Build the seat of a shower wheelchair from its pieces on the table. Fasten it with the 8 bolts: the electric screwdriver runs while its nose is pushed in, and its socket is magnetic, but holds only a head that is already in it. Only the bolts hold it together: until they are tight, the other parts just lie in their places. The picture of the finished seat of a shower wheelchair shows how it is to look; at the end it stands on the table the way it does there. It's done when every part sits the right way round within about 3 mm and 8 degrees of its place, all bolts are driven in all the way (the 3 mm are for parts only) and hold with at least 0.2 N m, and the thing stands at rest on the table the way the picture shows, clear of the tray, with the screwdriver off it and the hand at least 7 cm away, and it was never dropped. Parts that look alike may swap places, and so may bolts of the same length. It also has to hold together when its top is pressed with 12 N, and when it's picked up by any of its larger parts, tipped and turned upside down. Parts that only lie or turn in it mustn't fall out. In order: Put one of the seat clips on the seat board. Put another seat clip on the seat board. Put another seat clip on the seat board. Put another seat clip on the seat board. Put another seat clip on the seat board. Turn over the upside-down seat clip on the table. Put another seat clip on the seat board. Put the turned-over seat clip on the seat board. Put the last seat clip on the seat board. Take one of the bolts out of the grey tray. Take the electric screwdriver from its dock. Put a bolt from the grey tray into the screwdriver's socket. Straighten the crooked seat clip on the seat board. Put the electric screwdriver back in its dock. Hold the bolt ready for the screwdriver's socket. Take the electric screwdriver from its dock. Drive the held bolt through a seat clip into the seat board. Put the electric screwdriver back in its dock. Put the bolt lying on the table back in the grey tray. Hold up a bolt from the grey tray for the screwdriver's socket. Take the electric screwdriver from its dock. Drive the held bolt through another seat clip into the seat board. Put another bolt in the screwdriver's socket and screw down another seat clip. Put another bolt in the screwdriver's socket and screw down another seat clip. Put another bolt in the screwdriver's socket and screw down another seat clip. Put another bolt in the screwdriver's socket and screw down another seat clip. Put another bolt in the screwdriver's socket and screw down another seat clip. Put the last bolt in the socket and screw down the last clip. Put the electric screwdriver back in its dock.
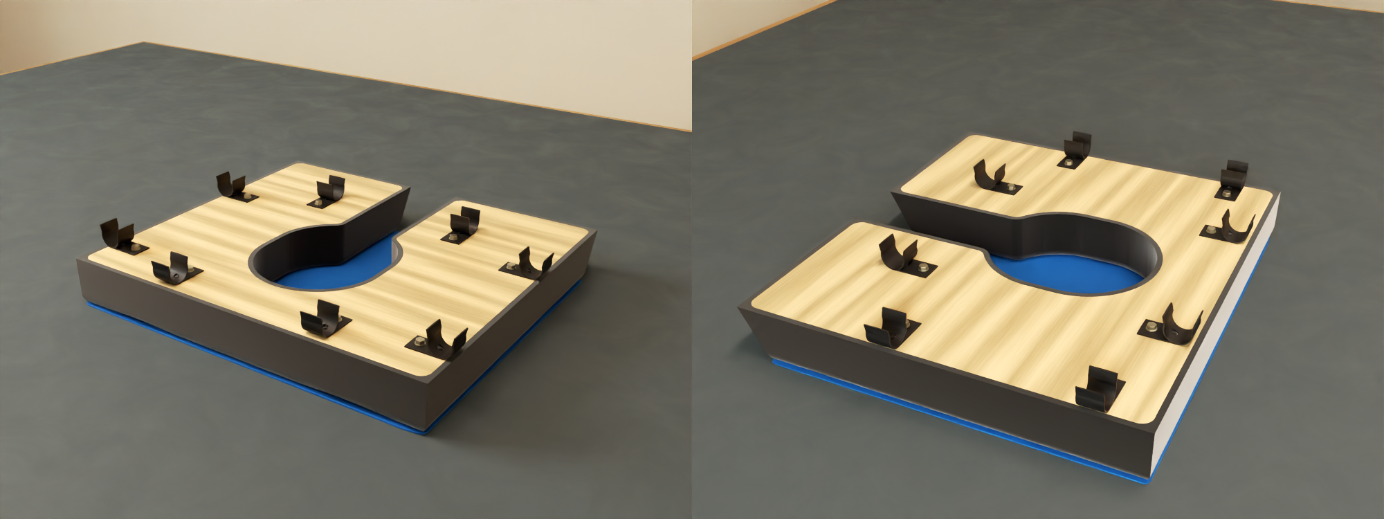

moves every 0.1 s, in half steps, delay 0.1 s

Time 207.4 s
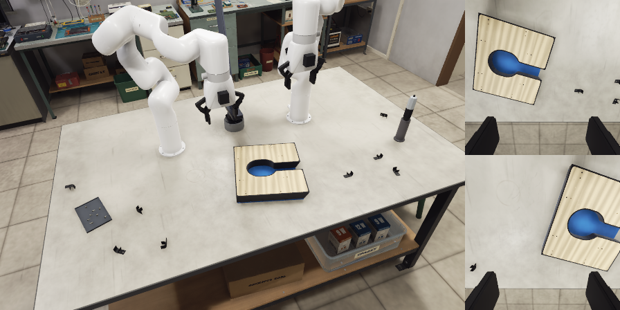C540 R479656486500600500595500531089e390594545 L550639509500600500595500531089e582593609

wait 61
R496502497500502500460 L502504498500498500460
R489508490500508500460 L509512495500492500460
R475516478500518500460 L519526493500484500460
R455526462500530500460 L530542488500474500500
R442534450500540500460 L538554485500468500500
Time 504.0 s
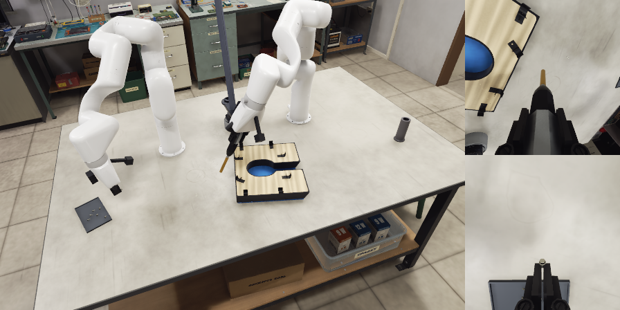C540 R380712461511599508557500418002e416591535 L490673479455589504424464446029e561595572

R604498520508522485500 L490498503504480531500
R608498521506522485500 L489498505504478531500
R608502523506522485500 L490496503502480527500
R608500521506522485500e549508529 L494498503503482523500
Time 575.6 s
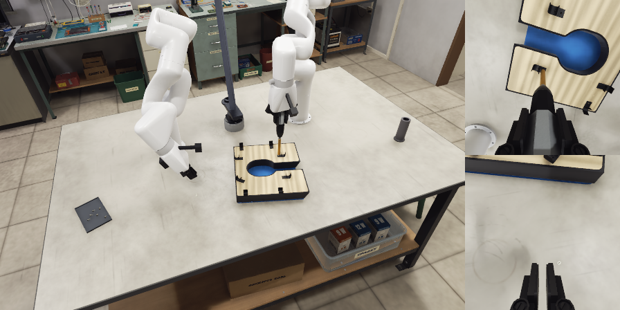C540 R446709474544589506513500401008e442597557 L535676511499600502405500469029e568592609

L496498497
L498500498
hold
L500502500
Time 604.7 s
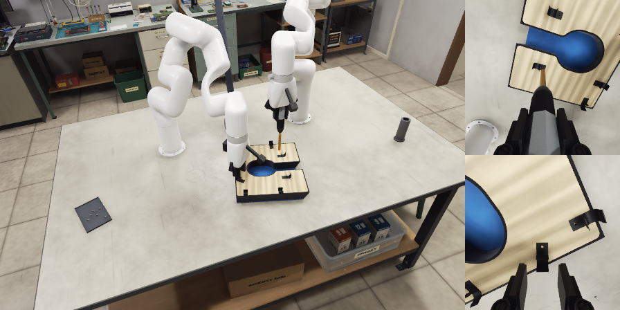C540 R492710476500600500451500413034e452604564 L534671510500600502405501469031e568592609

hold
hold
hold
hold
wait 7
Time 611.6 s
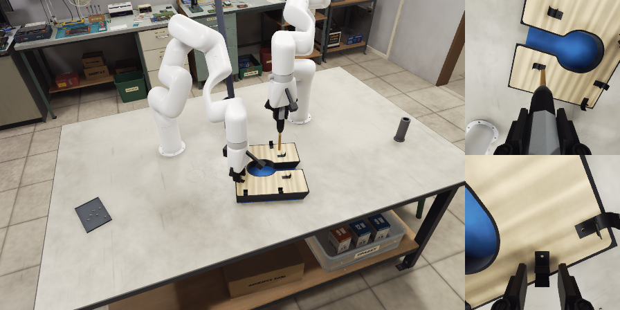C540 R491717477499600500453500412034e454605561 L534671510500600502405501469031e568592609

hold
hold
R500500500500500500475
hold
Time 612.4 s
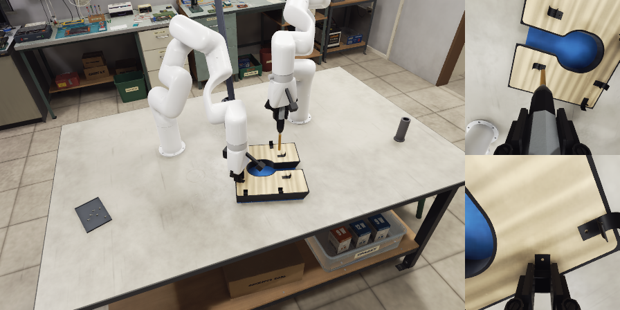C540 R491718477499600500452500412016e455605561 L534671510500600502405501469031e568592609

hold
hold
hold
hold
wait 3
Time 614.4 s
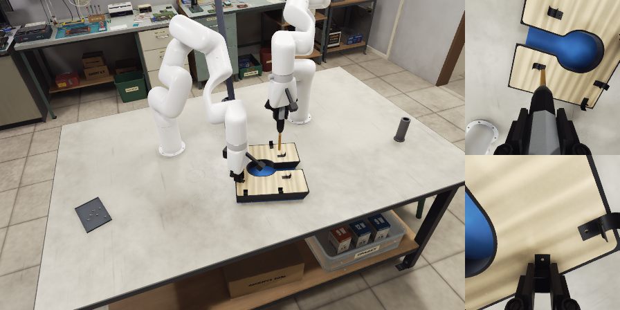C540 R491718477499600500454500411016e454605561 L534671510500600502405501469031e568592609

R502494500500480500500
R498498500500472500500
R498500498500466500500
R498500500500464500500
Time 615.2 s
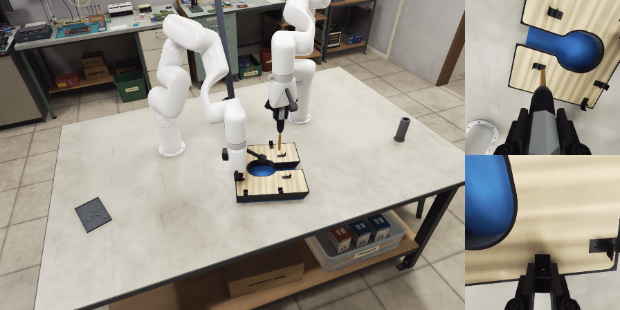C540 R491717477500600500495500400016e450601557 L534671510500600502405501469031e568592609

R498500500500486500500
R500498500500492500500
hold
hold
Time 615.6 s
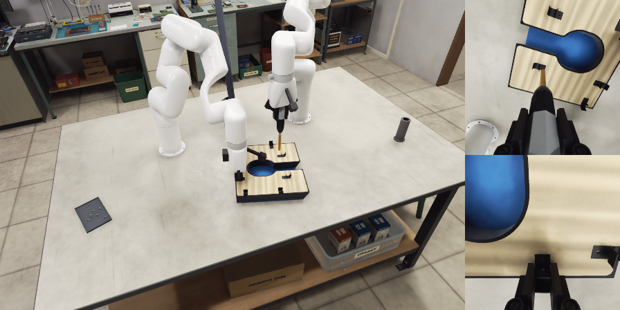C540 R491717476500600500502500400016e449601556 L534671510500600502405501469031e568592609

hold
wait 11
R500500500502498500500
R498502500
R498502498502498498500
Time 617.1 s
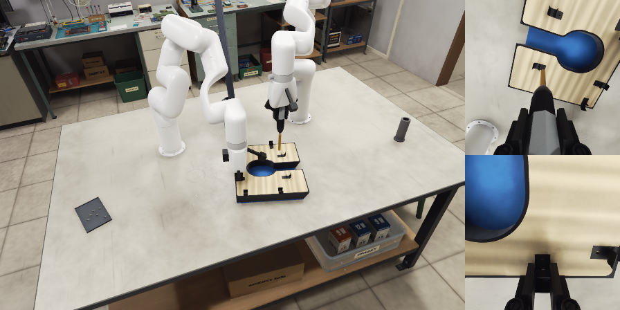C540 R491717476500600501503501400016e449601556 L534671510500600502405501469031e568592609

R498506500
R500506500
R502508500
R501506496
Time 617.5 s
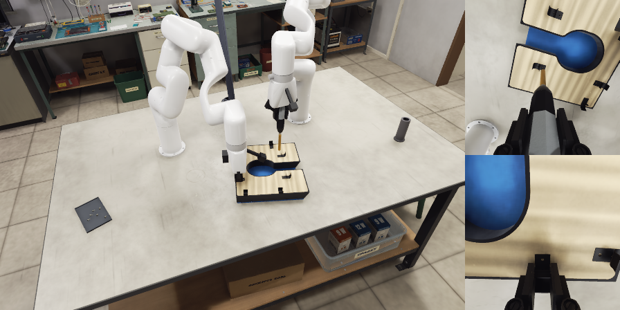C540 R491718476500600501504501400016e450601555 L534671510500600502405501469031e568592609

R498506498
hold
hold
hold
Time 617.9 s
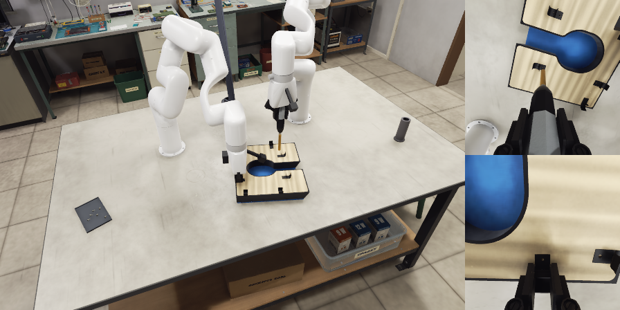C540 R491718476500600502504502400016e450601554 L534671510500600502405501469031e568592609

hold
hold
hold
hold
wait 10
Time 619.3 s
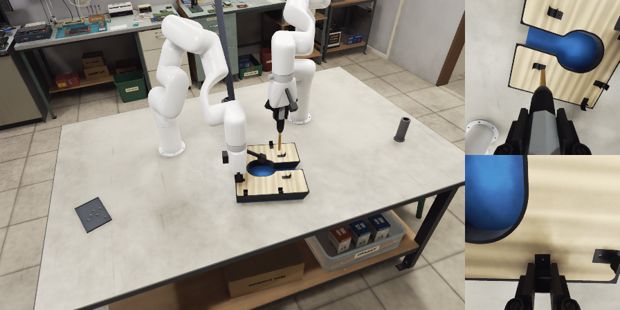C540 R491718476500600502504502400016e450601554 L534671510500600502405501469031e568592609

hold
hold
hold
hold
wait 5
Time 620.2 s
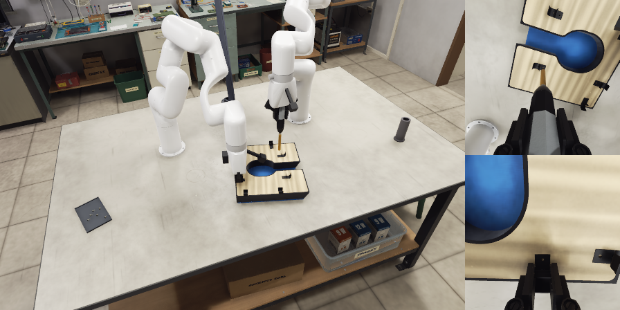C540 R491718476500600502504502400016e450601554 L534671510500600502405501469031e568592609

hold
hold
hold
hold
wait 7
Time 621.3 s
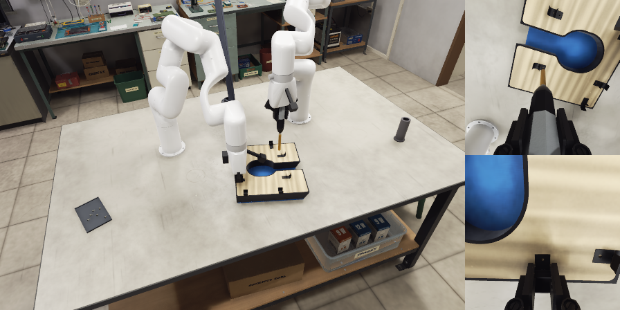C540 R491718476500600502504502400016e450601554 L534671510500600502405501469031e568592609

hold
hold
hold
hold
hold
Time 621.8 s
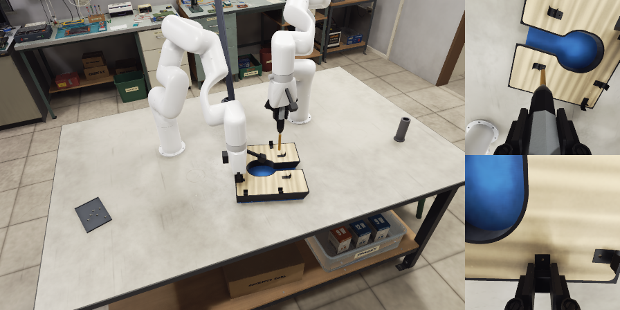C540 R491718476500600502504502400016e450601554 L534671510500600502405501469031e568592609

hold
hold
hold
hold
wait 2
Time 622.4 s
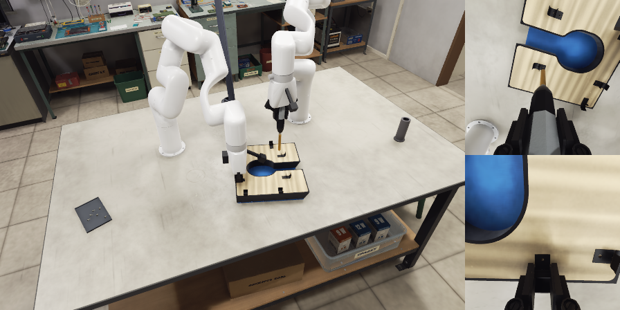C540 R491718476500600502504502400016e450601554 L534671510500600502405501469031e568592609

R498504498498500500515
R498504498498500500509
hold
hold
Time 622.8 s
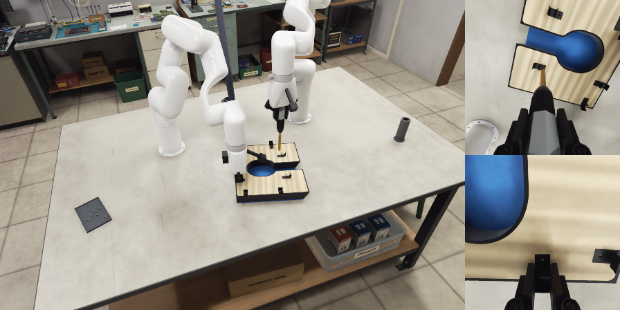C540 R491718476501600501504501400020e450601554 L534671510500600502405501469031e568592609

hold
hold
R500498500 L500496500
R500484502 L500484500
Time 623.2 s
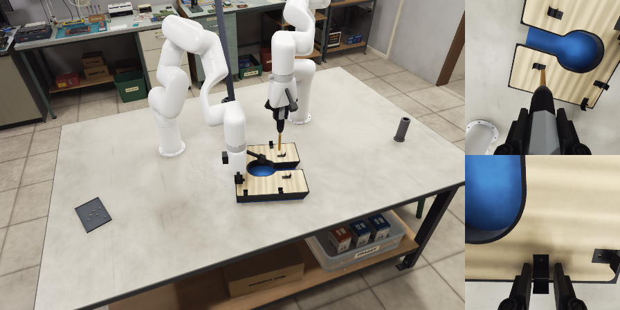C540 R491719476500600501504501400025e450601555 L534671510500600502405501469031e568592609

R498468502 L496474497
R488450498501500496500 L489470490497504504500
R470446496501498492485e449480517 L480478485495508509500
R438460496502496484500 L464480471488512516500
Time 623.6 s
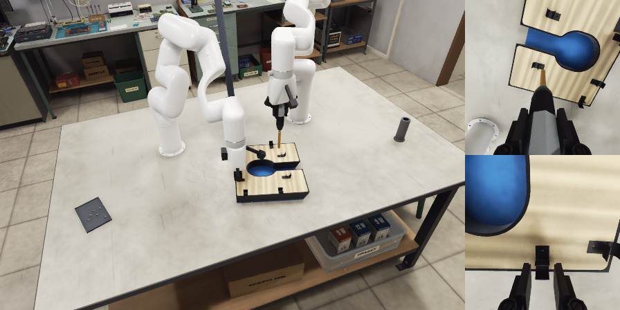C540 R488710476503600501504500400025e443598557 L532667509497600501404498472031e568592609

R413480500503494478500e447486531 L447480457483516522500
R394496496503496474500 L438482453480522526500
R398498496502494472500 L437488455482524528500
R396500494502494474500 L437492455482522530500
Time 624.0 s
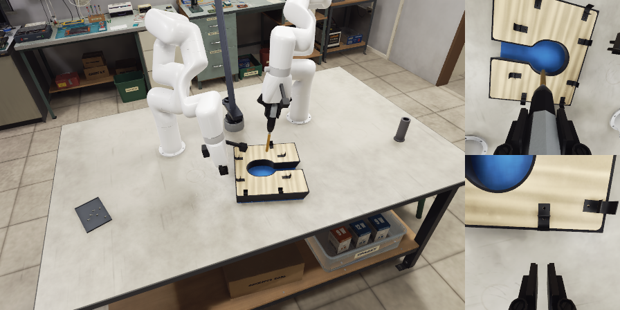C540 R472707475518598502508500400010e433596563 L522664501483598491403482484031e569591606

R398502496503494474500e486496500 L436496453484522530500
R413506498503494476500 L437498455484524530500
R421510499503496478500 L438500453486524530500
R445508501502496486500 L439502457488524531500
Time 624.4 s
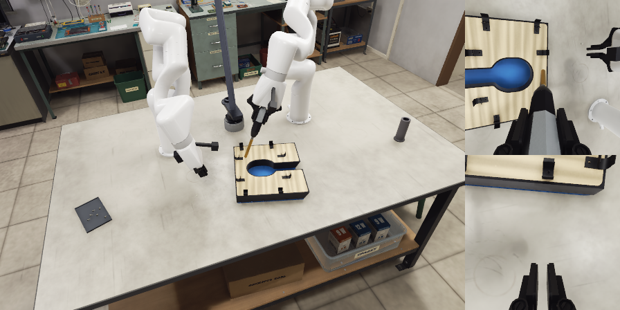C540 R453708475535593504512500401010e430594561 L509663492461591486408461503031e569591598

R464504499501498492500 L441502460488524531500
R484500500 L441508462488526531500
R494500501502500498500 L443518462490526529500
L444528468493522525500
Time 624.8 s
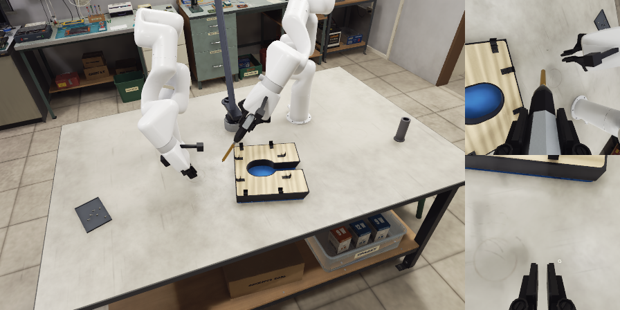C540 R446709475541591505514500401010e429594559 L497664484441580488420445522031e566591587

L447534477495518522500
L457532486496510514500
L473526492
L486512498500500502500
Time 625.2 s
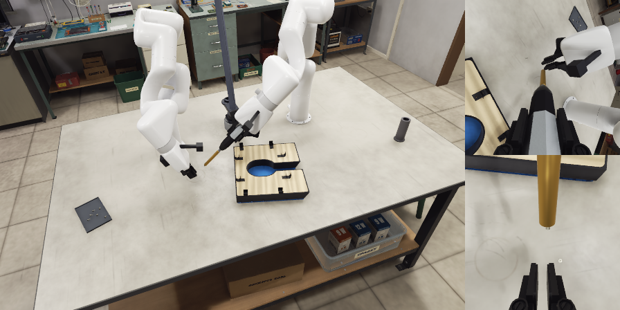C540 R446709475541591506513500401010e429594559 L488671480431572493430436532031e563593578

hold
hold
hold
hold
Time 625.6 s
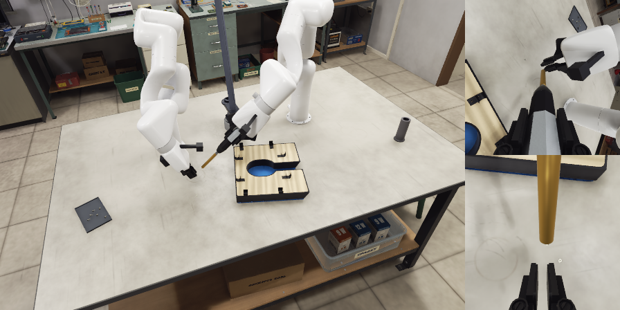C540 R446708475541591506513500401010e429594559 L486672479431572493430436532031e563593577

hold
hold
hold
hold
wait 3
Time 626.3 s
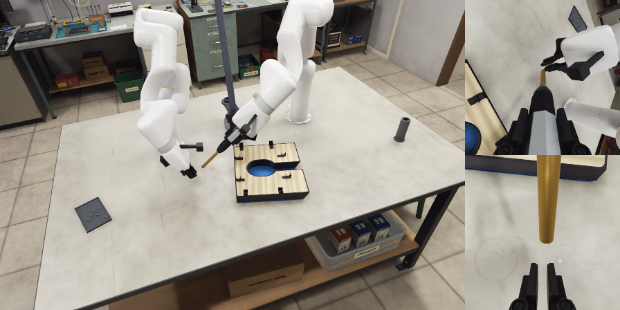C540 R446708475541591506513500401010e429594559 L486672480431572493430436532031e563593577

hold
hold
hold
hold
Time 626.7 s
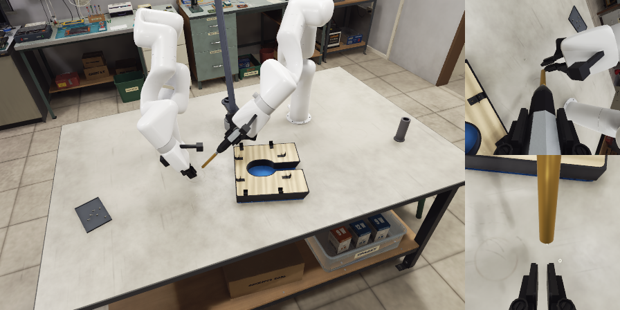C540 R446708475541591506513500401010e429594559 L486672480431572493430436532031e563593577

hold
hold
hold
hold
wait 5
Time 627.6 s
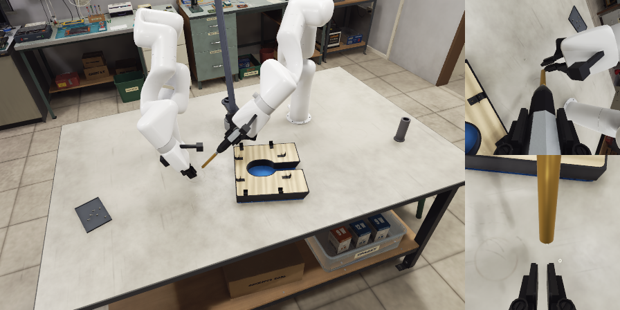C540 R446708475541591506513500401010e429594559 L486672480431572493430436532031e563593577

hold
hold
hold
hold
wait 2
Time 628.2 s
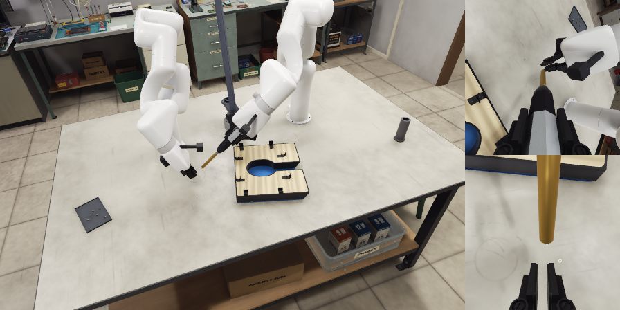C540 R446708475541591506513500401010e429594559 L486672480431572493430436532031e563593577

hold
hold
hold
hold
hold
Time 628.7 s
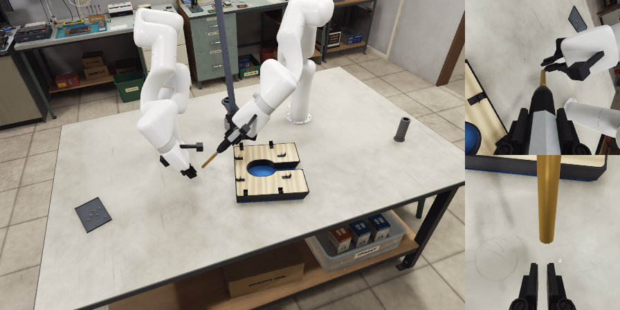C540 R446708475541591506513500401010e429594559 L486672480431572493430436532031e563593577

hold
hold
hold
hold
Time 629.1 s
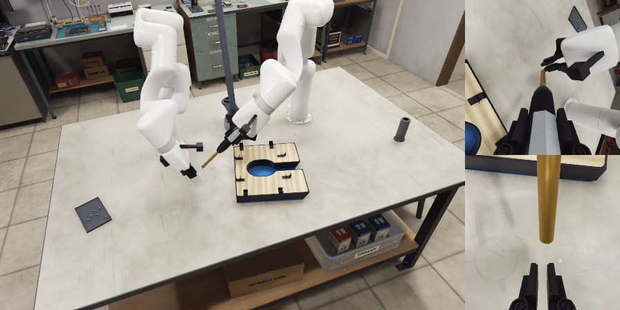C540 R446708475541591506513500401010e429594559 L486672480431572493430436532031e563593577

hold
hold
hold
hold
hold
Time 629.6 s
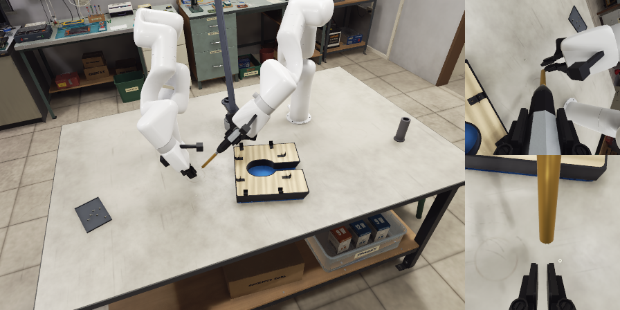C540 R446708475541591506513500401010e429594559 L486672480431572493430436532031e563593577

hold
hold
hold
hold
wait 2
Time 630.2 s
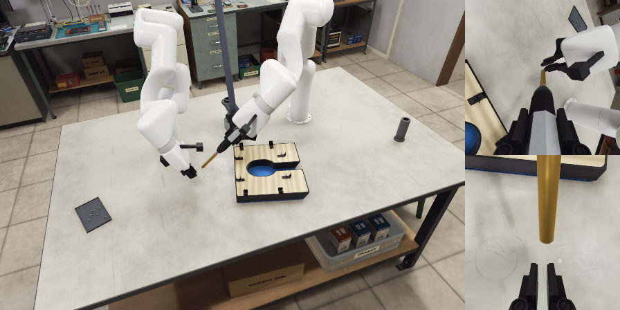C540 R446708475541591506513500401010e429594559 L486672480431572493430436532031e563593577

hold
hold
hold
hold
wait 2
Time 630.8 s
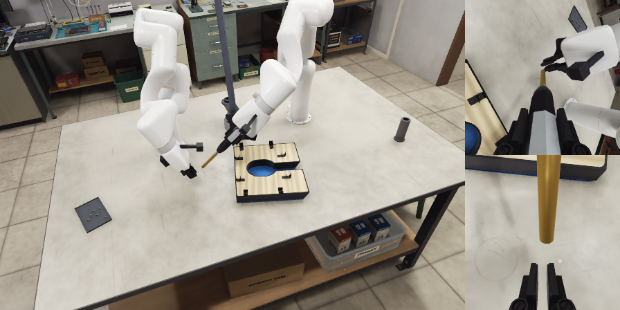C540 R446708475541591506513500401010e429594559 L486672480431572493430436532031e563593577

hold
hold
hold
hold
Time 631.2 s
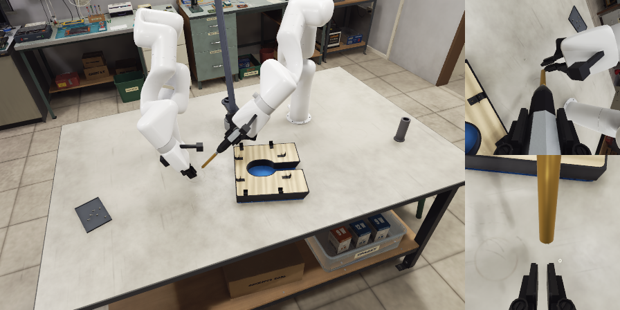C540 R446708475541591506513500401010e429594559 L486672480431572493430436532031e563593577

hold
hold
hold
hold
hold
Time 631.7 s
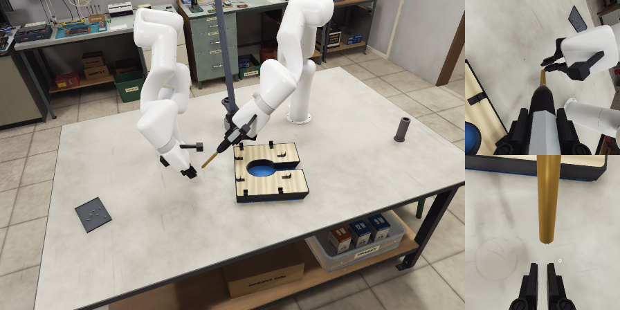C540 R446708475541591506513500401010e429594559 L486672480431572493430436532031e563593577

hold
hold
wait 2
R502500498500500498500 L498502500
R503500496501500492500 L494506497
